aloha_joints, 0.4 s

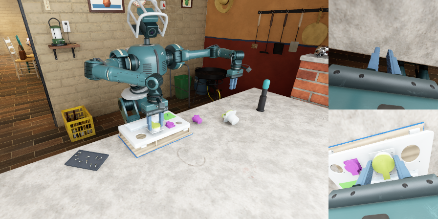R joints 102 44 -105 83 -81 85 38, 531 -265 91, -1 -1 -100, -1 -100 1, 49. L joints 101 74 -96 97 -85 93 -157, 437 414 111, 1 -3 -100, -1 -100 3, 18. Torso joints 265. Base. Camera 1170 -657 530, -74 51 -43, 57 82 -1
[1.757, 1.290, -1.675, 1.702, -1.487, 1.621, -2.734, 0.16, 1.782, 0.762, -1.836, 1.445, -1.406, 1.489, 0.664, 0.44, 0.265, 0.000, 0.000, 0.000]

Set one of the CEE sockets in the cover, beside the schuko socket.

[1.757, 1.290, -1.675, 1.702, -1.487, 1.621, -2.734, 0.16, 1.764, 0.763, -1.840, 1.446, -1.416, 1.470, 0.665, 0.35, 0.265, 0.000, 0.000, 0.000]
